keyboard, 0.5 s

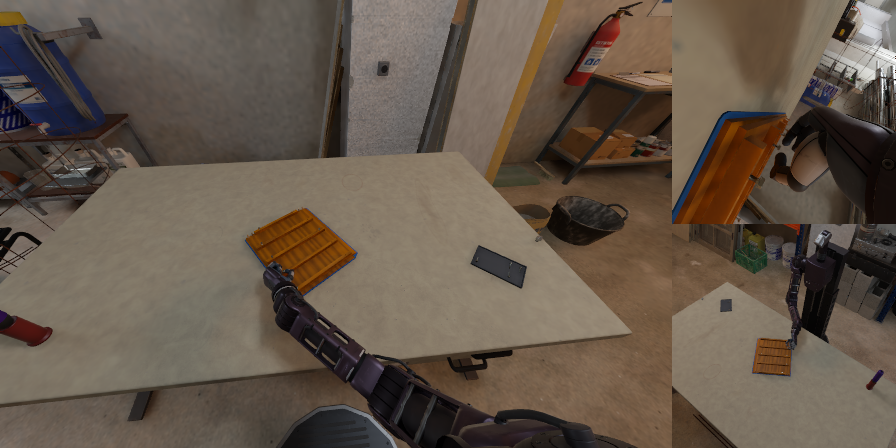R -159 596 395, 20 37 91, -98 6 20, 5, tips 14 27 90, 15 52 91, 5 37 62, -8 34 55, -18 33 50. Base. Head -5 45. Camera 632, 0 71 70, 100 0 0

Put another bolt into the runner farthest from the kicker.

> d5 r12 w2 e1
